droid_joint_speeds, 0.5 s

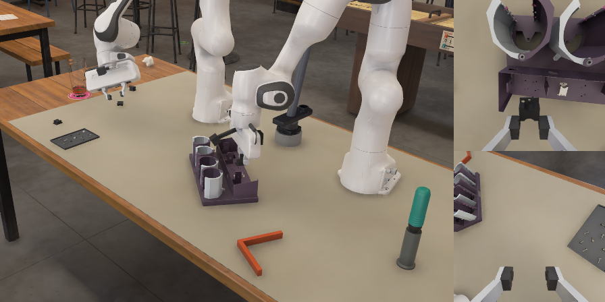R joints -22 -3 -5 153 58 49 72, 441 -462 160, 27 58 -77, 62 -72 -32, 40. L joints 50 1 -16 155 -12 23 14, 396 131 123, 6 6 -100, -51 -85 -9, 22. Camera 1479 1069 888, -65 -61 -46, -70 72 4

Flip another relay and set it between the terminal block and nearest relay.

[-0.17, 0.03, -0.13, 0.11, -0.80, -0.47, 0.30, 0.51, -0.03, 0.27, -0.04, 0.05, -0.23, -0.29, 0.08, 0.82]
